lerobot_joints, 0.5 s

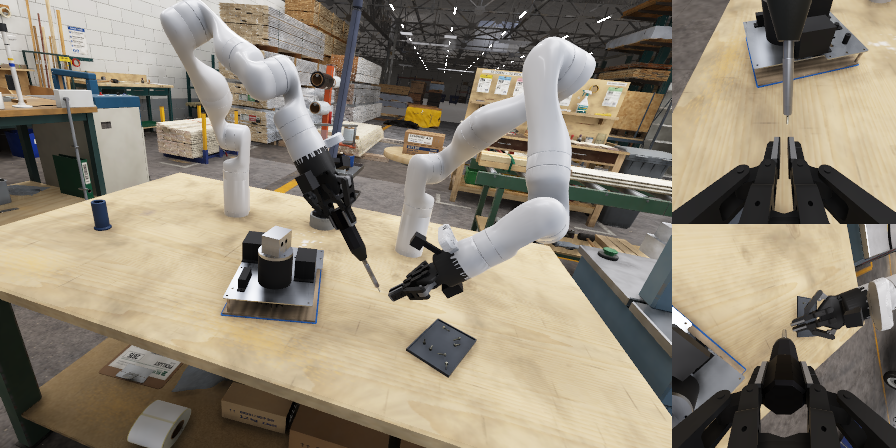R joints 13 45 -50 79 14 43 104, 466 178 240, 0 56 -83, 37 77 52, 34. L joints -41 48 -19 102 -32 58 139, 470 330 97, 0 -71 -70, -100 0 0, 8. Camera 1110 328 501, -89 -22 -39, -28 95 10
{"right_j1.pos": 13.0, "right_j2.pos": 44.9, "right_j3.pos": -50.4, "right_j4.pos": 78.8, "right_j5.pos": 14.3, "right_j6.pos": 42.5, "right_j7.pos": 104.2, "right_grip.pos": 40, "left_j1.pos": -40.8, "left_j2.pos": 47.6, "left_j3.pos": -19.1, "left_j4.pos": 102.3, "left_j5.pos": -31.7, "left_j6.pos": 57.8, "left_j7.pos": 138.6, "left_grip.pos": 9}

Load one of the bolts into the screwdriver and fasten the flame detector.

{"right_j1.pos": 10.5, "right_j2.pos": 32.8, "right_j3.pos": -52.0, "right_j4.pos": 85.0, "right_j5.pos": 14.4, "right_j6.pos": 54.6, "right_j7.pos": 103.5, "right_grip.pos": 28, "left_j1.pos": -38.0, "left_j2.pos": 40.0, "left_j3.pos": -15.6, "left_j4.pos": 104.4, "left_j5.pos": -22.3, "left_j6.pos": 52.4, "left_j7.pos": 139.4, "left_grip.pos": 11}
